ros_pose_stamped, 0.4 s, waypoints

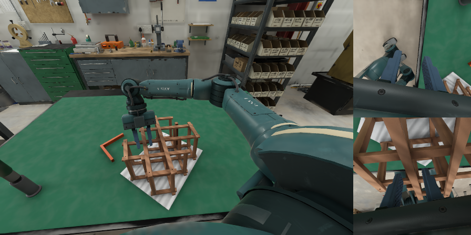R 440 -135 184, -41 12 -91, -29 -96 0, 34. L 401 289 273, 0 0 -100, 76 -64 0, 37. Base. Head -35 38. Camera 100 -49 565, 65 -45 -61, -57 -82 0
right_pose: {position: {x: 0.4396, y: -0.1348, z: 0.1837}, orientation: {x: -0.966, y: 0.142, z: 0.216, w: 0.031}}
right_gripper: {position: 0.0340}
left_pose: {position: {x: 0.4008, y: 0.2891, z: 0.2729}, orientation: {x: 0.907, y: 0.422, z: 0.002, w: 0.000}}
left_gripper: {position: 0.0368}
base: {forward: 0.0000, left: 0.0000, turn_left: 0.000}
head: {pan: -0.603, tilt: 0.662}

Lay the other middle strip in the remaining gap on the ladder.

right_pose: {position: {x: 0.4394, y: -0.1356, z: 0.2245}, orientation: {x: -0.965, y: 0.143, z: 0.216, w: 0.031}}
left_pose: {position: {x: 0.4010, y: 0.2890, z: 0.2731}, orientation: {x: 0.907, y: 0.422, z: 0.002, w: 0.000}}
